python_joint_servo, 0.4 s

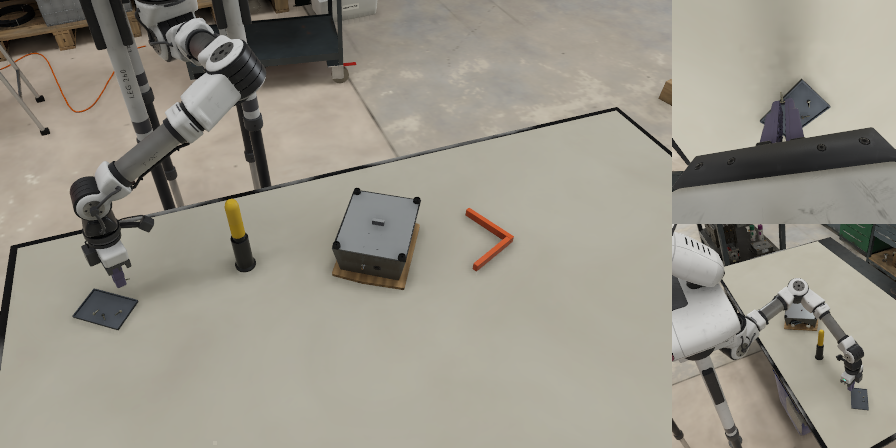R joints -21 103 113 105 84 60 -10, 684 -237 57, 4 -9 -100, 94 33 1, 6. Torso joints 639. Base. Camera 1526 21 954, -67 18 -72, 30 95 -4
arm.servo_j([-0.371, 1.802, 1.973, 1.836, 1.465, 1.041, -0.172])
arm.gripper.move(0.006)
torso.move(0.639)
base.move(0.000, 0.000, 0.000)

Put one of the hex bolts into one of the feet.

arm.servo_j([-0.757, 1.862, 1.943, 2.197, 1.610, 0.823, -0.228])
arm.gripper.move(0.000)
